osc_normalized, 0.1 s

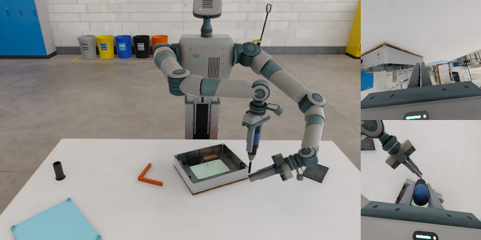R 626 176 263, 0 0 -100, 67 -74 0, 37. L 627 191 97, 0 -89 -45, 100 0 0, 5. Base. Camera 1604 -110 896, -89 -2 -46, -2 100 -1

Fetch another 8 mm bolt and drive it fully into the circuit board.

[-0.025, -0.063, -0.006, 0.000, 0.000, -0.022, 1.00, -0.006, 0.093, -0.005, 0.029, -0.004, -0.007, 0.88, 0.000, 0.000, 0.000]
